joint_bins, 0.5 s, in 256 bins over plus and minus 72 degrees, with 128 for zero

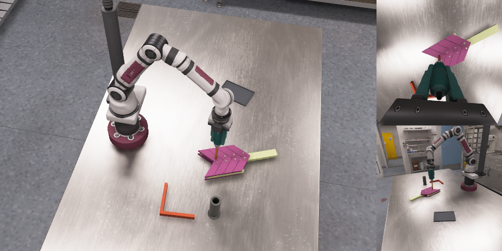R joints 10 25 102 -17 62 74, 387 -72 161, -1 -1 -100, 98 -19 0, 30. Camera 445 -1022 1514, -11 59 -80, 98 19 1

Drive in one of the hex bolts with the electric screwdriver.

128 128 128 128 128 128 0
